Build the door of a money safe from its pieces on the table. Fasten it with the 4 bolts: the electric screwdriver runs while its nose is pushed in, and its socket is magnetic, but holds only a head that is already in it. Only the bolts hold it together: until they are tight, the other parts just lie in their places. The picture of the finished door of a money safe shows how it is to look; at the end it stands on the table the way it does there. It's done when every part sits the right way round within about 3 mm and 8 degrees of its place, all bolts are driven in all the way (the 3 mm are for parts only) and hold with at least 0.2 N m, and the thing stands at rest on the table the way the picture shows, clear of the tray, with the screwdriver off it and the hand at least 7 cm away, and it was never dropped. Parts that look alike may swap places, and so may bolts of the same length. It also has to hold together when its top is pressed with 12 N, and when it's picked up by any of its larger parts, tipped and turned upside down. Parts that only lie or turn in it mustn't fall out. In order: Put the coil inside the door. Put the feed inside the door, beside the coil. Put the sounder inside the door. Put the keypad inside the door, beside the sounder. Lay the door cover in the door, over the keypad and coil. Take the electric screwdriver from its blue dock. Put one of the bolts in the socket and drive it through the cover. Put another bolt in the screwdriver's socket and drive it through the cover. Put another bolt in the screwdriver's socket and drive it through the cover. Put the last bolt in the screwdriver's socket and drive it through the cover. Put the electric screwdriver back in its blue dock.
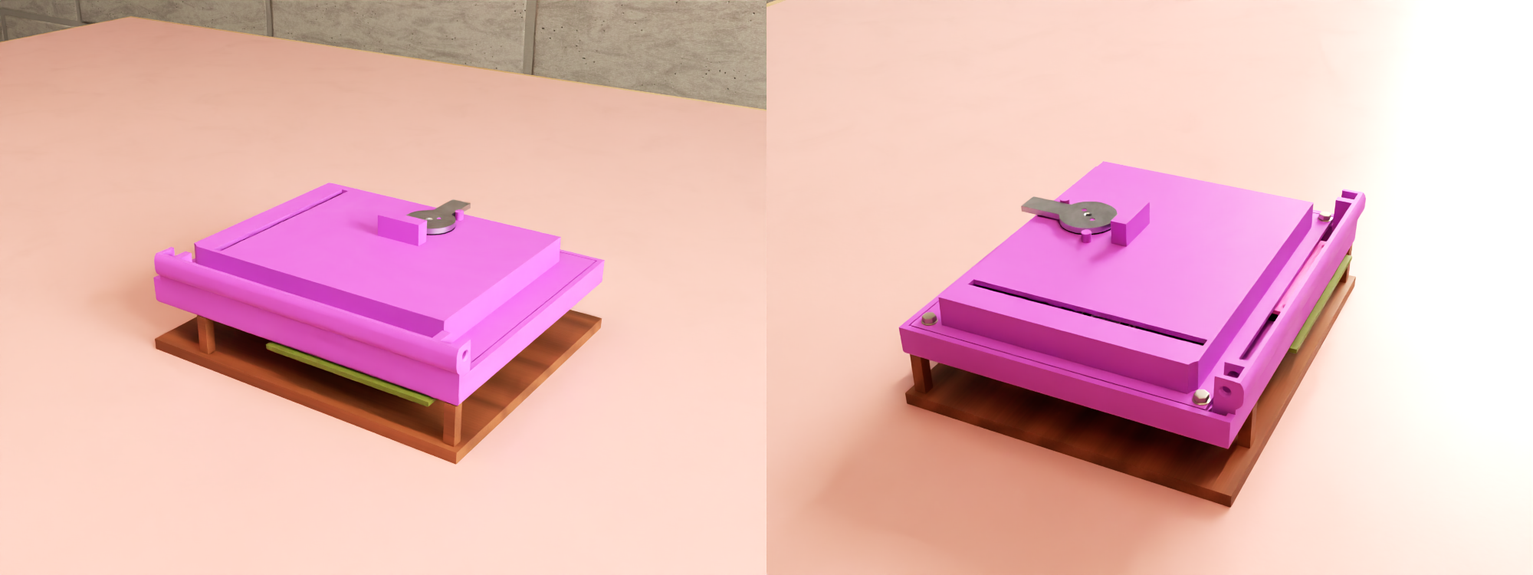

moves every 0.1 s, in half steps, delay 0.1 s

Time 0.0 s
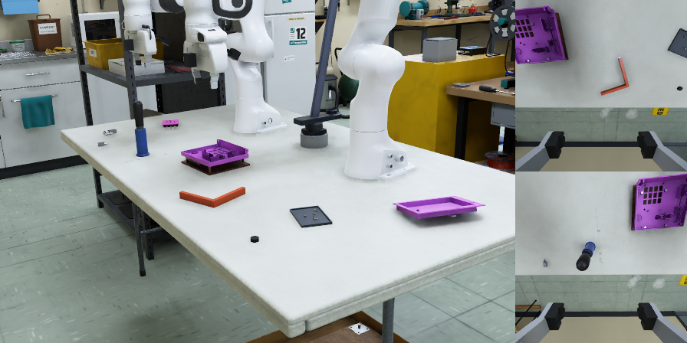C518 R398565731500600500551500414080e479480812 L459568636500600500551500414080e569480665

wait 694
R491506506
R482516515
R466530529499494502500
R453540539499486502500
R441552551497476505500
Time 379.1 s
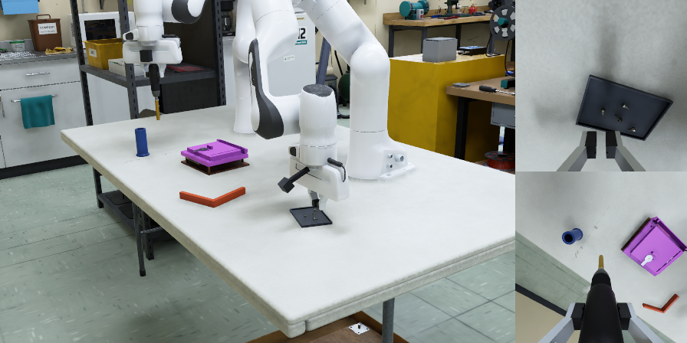C518 R408573721499600500595501469034e484481805 L529637573500600500451500587010e517505656

L501530503500502500500
L499524502
R500498500 L501514498
L501508498
L501504498
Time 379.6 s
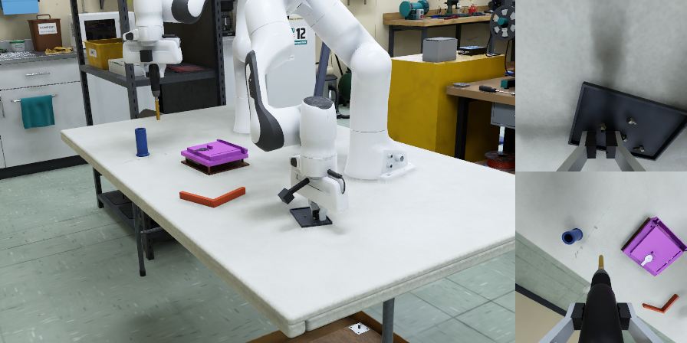C518 R408573721499600500595501469034e484481805 L529643574500600500452500588010e513510653

L500504500
hold
L500502500
L500502500500500500490
hold
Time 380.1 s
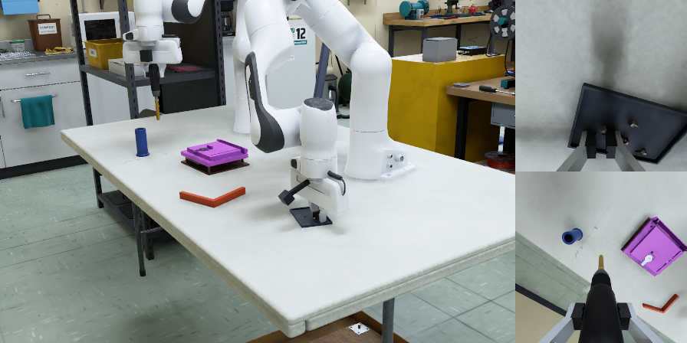C518 R408573721499600500595501469034e484481805 L529644574500600500452500588010e513511653

hold
hold
hold
hold
hold
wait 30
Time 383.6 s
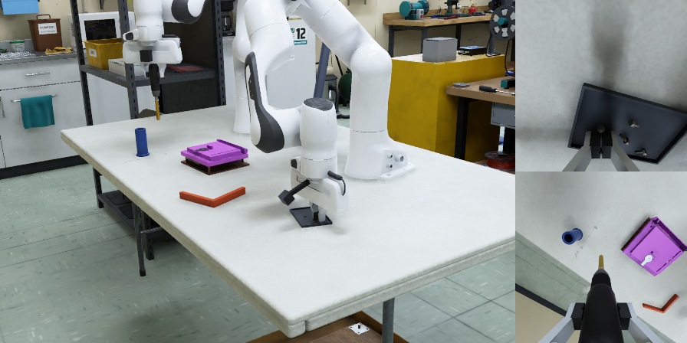C518 R408573721499600500595501469034e484481805 L529644574500600500452500588002e512511653

hold
R502498501500498500500 L500498500
R508496498500488500500 L499486502
R518492497500474500500 L497468501
R530490497500456500500 L492442505498506503500
R538488495500442500500 L484426514497512505500
R541488494500434500500 L465432537495518511500
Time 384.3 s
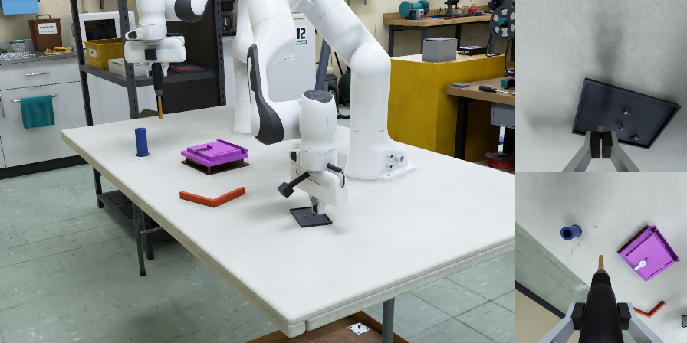C518 R412572721500600500599500488034e487481805 L529637574499600500453500588002e517505656

R539486493500430500500 L450448563493524515500e580434546
R539486493500428500500 L440468578494530517500
R540486496500428500500 L435484587496534518500
R537486497500436500500e528502512 L430492591496534521500
R533486496500450500500 L427494593495536523500
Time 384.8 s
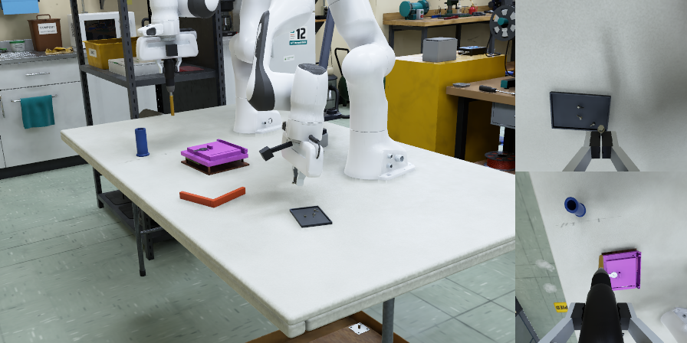C518 R423569719499600500586500551034e494481809 L516625590484599496475500597002e538489664

R523490497501468498500 L426494591499538525500
R515494498501482498500 L429494590502538524500
R507496500498490499500 L431494589503540525500
L431492589505542526500
R500496500500498500500 L430490588508542529500
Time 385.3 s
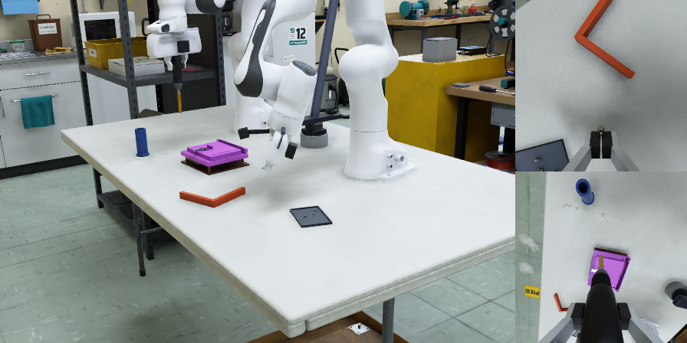C518 R428567718500600500567500574034e497481811 L497623614462593503510501599002e550484661

L428490587509542527500
R500498500 L430490588512544526500
L434490593515544525500e485504524
L436490594515544525500
L433490595516544524500
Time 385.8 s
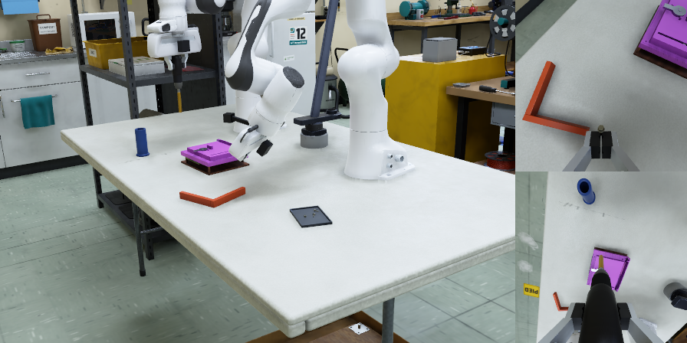C518 R428566718500600500567500575034e497481811 L477620641447579532551500586002e548484666

L431492594519542523500
L429490593521542522500
L433488590524542519500
L436486590523542516500e446534539
L437490588524542515500
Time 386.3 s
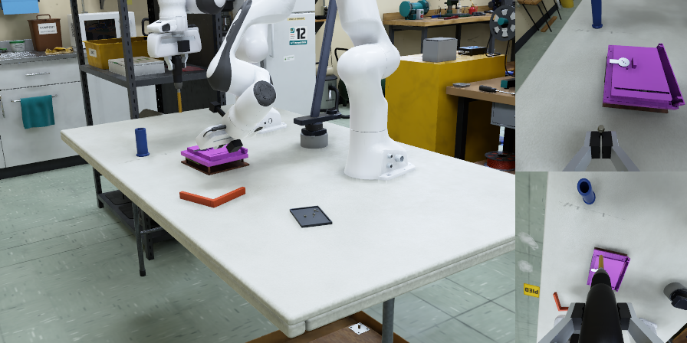C518 R428566718500600500567500575034e497481811 L460618663451562561578500563002e539489673

L436492590525540513500
L436494590524538510500
L433492590523536509500e441554527
L436492590524534507500
L439494592523532505500
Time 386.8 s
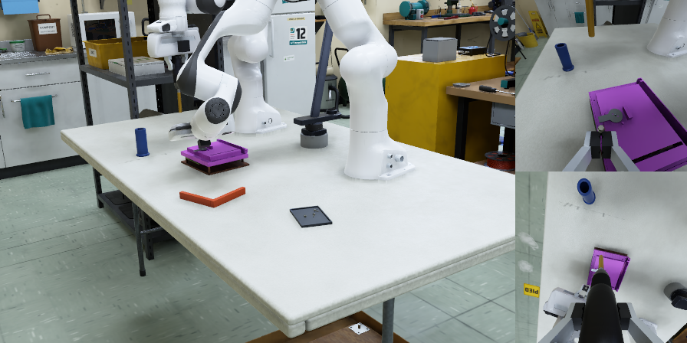C518 R428566718500600500567500575034e497481811 L443615687472543586595500531002e524501682

L444494592521530504500e452560518
L452496595520528503500
L468498583516522500500
L483498567512514500500
L493498542
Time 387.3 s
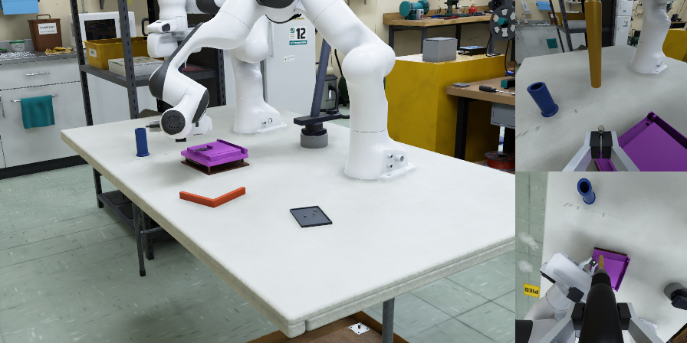C518 R428566718500600500567500575034e497481811 L429613712496526596600500504002e512515686

L497500524
L499502509
L501500505
L501500503
hold
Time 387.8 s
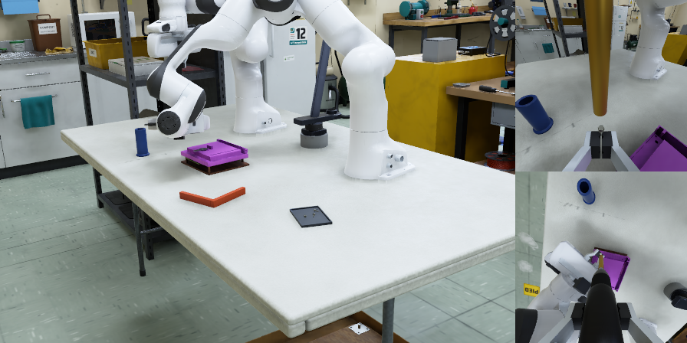C518 R428566718500600500567500575034e497481811 L428613718498524597600500502002e512516687

hold
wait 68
R500500500
R499510502
R501522503
R501526503
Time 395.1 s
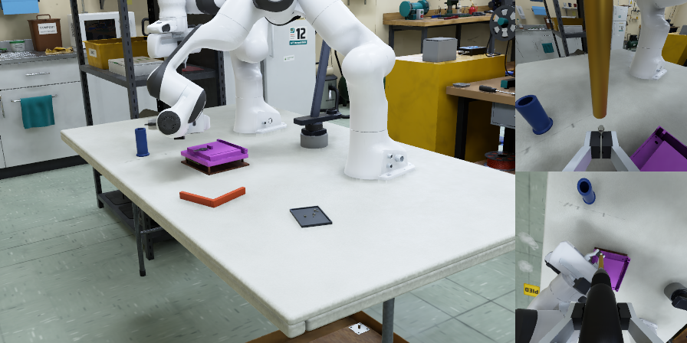C518 R428567719500600500567500575034e497481811 L428613719498524597600500502002e512516687

R500522500
R498514499
R498508499500498500500
R498502499500488500500
R500502500500476500500 L500498500
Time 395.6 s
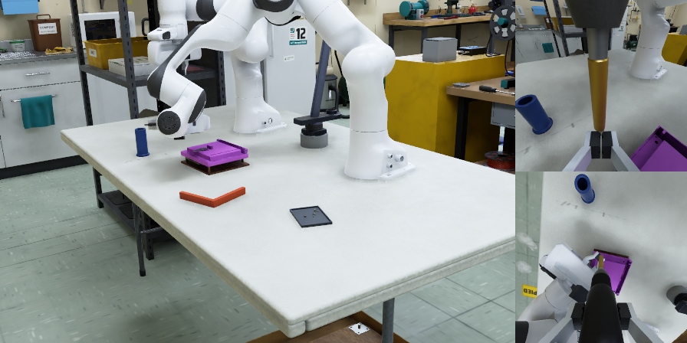C518 R428572719500600500566500575034e495481810 L428613719498524597600500502002e512516687

R500502500500472500500
R502502501500472500500
R503502502500474500500
R503502502500474500500
R500502504500472500500
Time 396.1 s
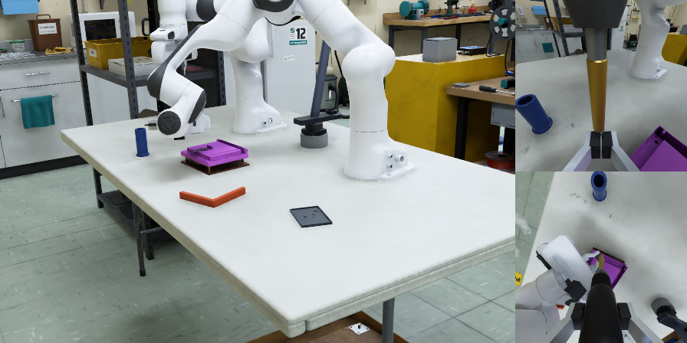C518 R428572719500600499546501589034e494480810 L428613719498524597600500502002e512516687

R498502503500472500500
R497502501502472501500
R498502499503474499500
R500502500500474500500
R502502501500472500500
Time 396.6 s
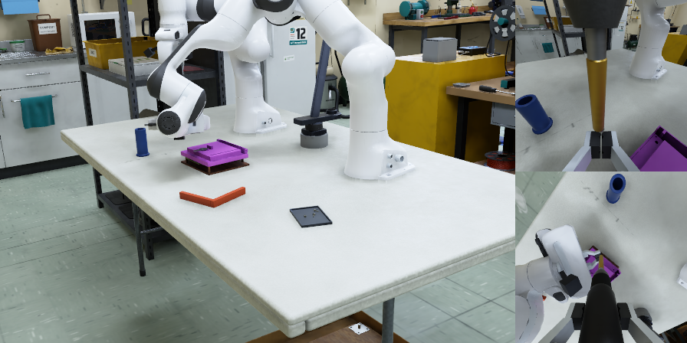C518 R428572719500600500522500598034e493480811 L428613719498524597600500502002e512516687

R503502502500472500500
R503502502501472498500
R501502503501474498500
R500502500501474498500
R500502500500472500500
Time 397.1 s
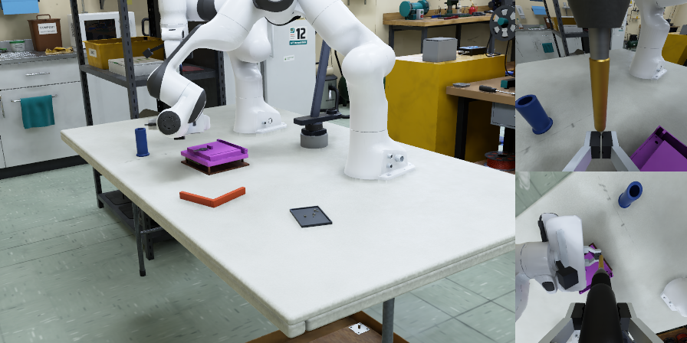C518 R428572719500600499496501600034e493480812 L428613719498524597600500502002e512516687

R500502500500472500500
R500502500500472500500e502500497
R500502500502472501500
R500502500502474501500
R499502502500474500500
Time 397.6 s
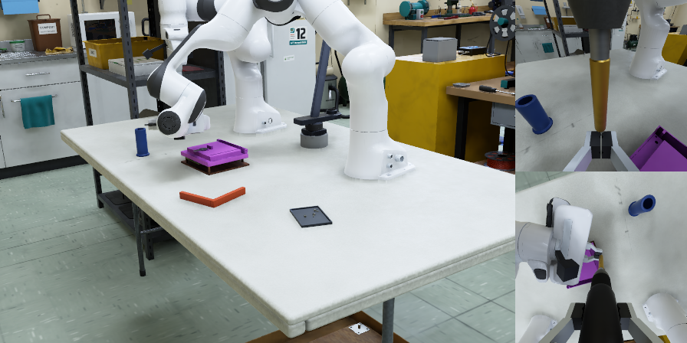C518 R428572719500600499470500595034e493480812 L428613719498524597600500502001e512516687

R499502502500472500500
R499502502500472500500
R500502500501474498500
R500502500500474500500
R500502500500472500500
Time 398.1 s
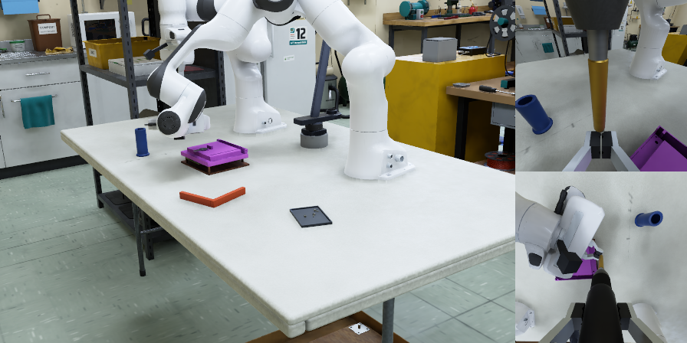C518 R428573719500600499446501584034e492480812 L428613719498524597600500502002e512516687

R499502502500474500500
R500502500502484501500
hold
hold
hold
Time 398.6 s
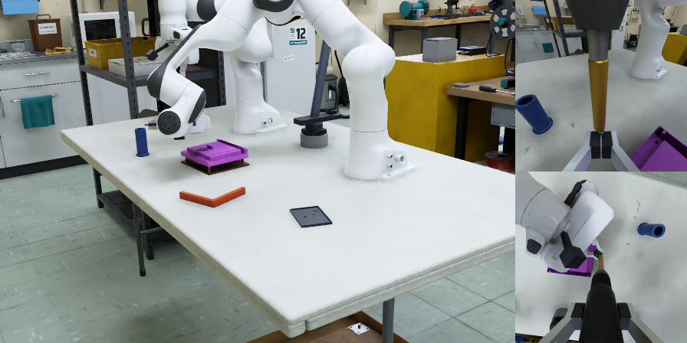C518 R428573719500600499432500574034e492480813 L428613719498524597600500502002e512516687

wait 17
R500500500500506500500
R501500498500516500500
R502500497500524500500
R502500497500528500500
R504500498500528500500
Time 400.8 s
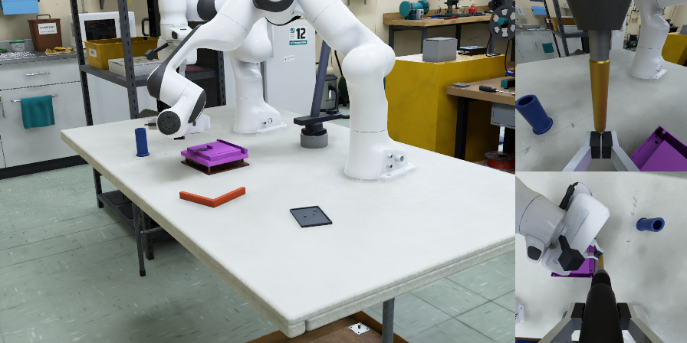C518 R429572719500600500442500582034e492480813 L428613719498524597600500502002e512516687

R504502500500528500500
R502502504498528499500
R500500504499528497500
R497498501501528498500
R499498497503528499500
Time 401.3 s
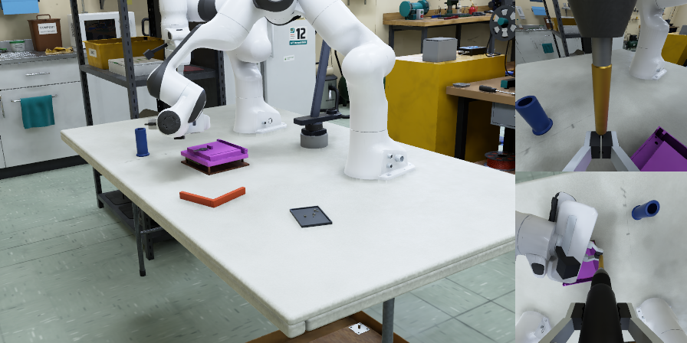C518 R429573719500600499466501594034e493480813 L428612719498524597600500501002e512516687

R499498497501528498500
R501500498500526500500
R500500500500526500500
R502498501500528500500
R502498501501528498500
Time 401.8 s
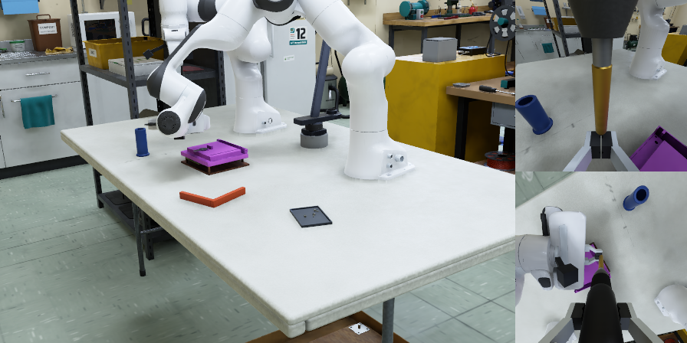C518 R429573719500600499491501600034e493480812 L428613719498524597600500502001e512516687

R500498500503526499500
R500498500501526498500e505502491
R500498500501528498500
R501498498500528500500
R500498500500528500500
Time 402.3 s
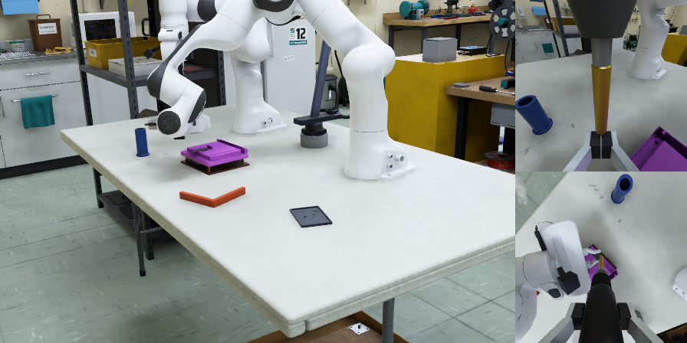C518 R429573719500600499517501598034e494480811 L428613719498524597600500502001e512516687

R500498500500528500500
R500498500501526498500
R500498500501526498500
R500500500501528498500
R500500500500528500500
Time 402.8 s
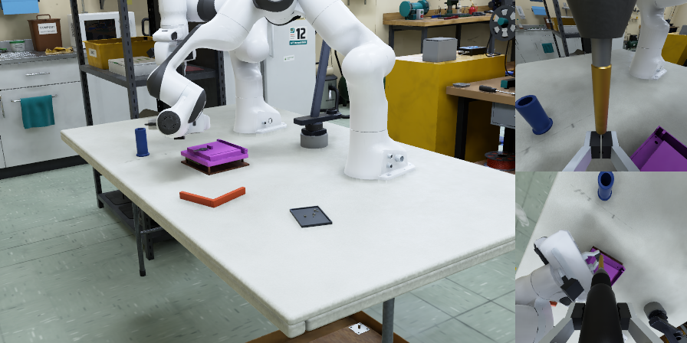C518 R429573719500600499542501591034e495481810 L428613719498524597600500502002e512516687

R500498500500526500500
R500498500500526500500
R500498500501528498500
R500498500501524498500
hold
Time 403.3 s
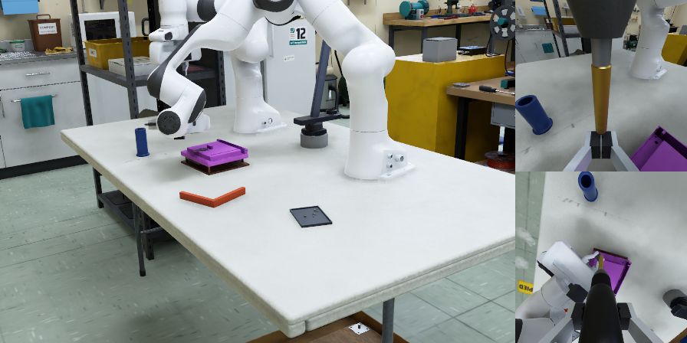C518 R429573719500600499564501577034e495481810 L428613719498524597600500502001e512516687

hold
hold
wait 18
L500500500500500500514
L500500500500500500510
hold
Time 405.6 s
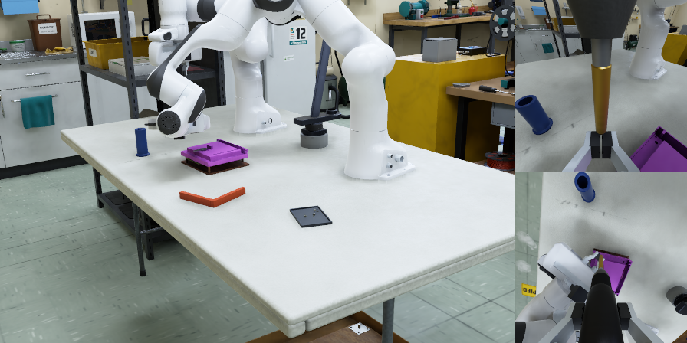C518 R429573719500600499566501575034e495481810 L428613719498524597600500502002e512516687

hold
hold
hold
hold
hold
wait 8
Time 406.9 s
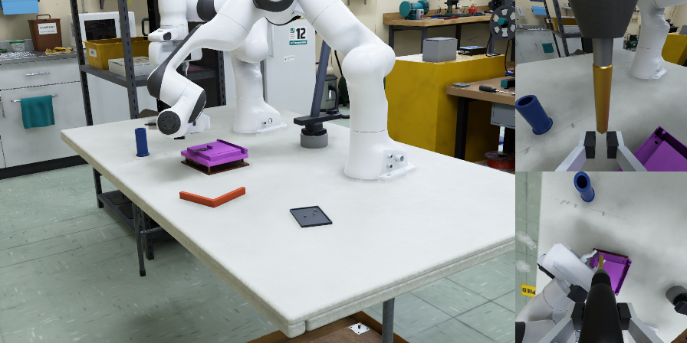C518 R429573719500600500566500575034e495481810 L428613719498524597600500502012e512516687

hold
hold
hold
hold
hold
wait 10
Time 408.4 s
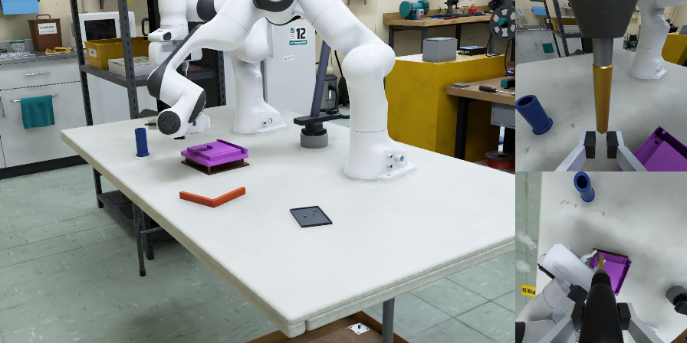C518 R429573719500600500566500575034e495481810 L428613719498524597600500502012e512516687

hold
hold
hold
hold
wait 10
R504492500 L500498488e499502502
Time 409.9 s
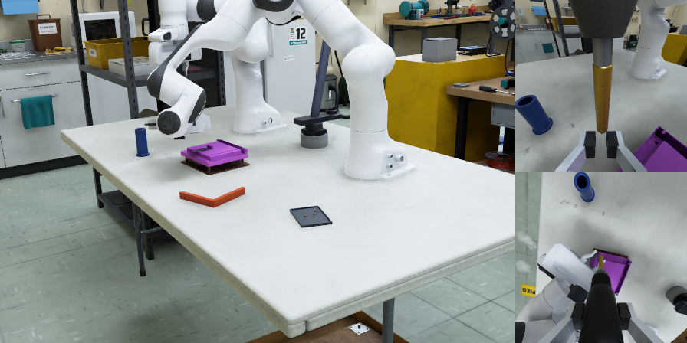C518 R429573719500600500566500575034e495481810 L428613719498524597600500502012e512516687

R510482503 L501492472
R527490509499488502500 L504488451498506499500
R548512517500472500500 L508486432496514500500
R569532526500454500500 L525488417490524501500e491504476
R580540530500440500500 L544492409487534502503
